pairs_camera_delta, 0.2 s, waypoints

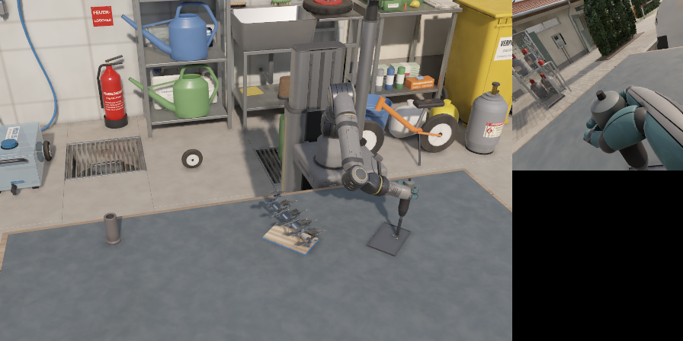R 495 58 1691, 64 -3 77, 68 47 -56, 0, tips 12 31 104, 17 45 104, 4 42 104. Base. Camera 1843, 1 -86 -52

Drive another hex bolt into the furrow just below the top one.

position x=-4 y=-2 z=+0 rotation rx=-0.2 ry=-0.1 rz=+0.1 thumb thumb_x=+0 thumb_y=+3 thumb_z=-1 index index_x=+0 index_y=-3 index_z=-1 middle middle_x=+0 middle_y=+0 middle_z=+0 | base forward=+0 left=+0 turn_left=+0.0
